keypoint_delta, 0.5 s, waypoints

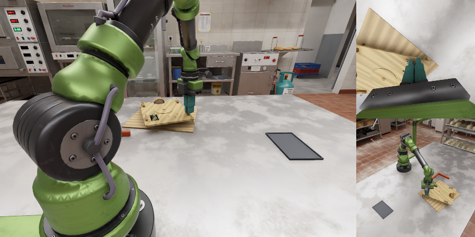R 42 254 626, 0 100 0, 66 0 -75, 6. Camera 314, -1 43 90, 100 1 0

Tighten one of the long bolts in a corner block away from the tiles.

R501500497516500500487500497
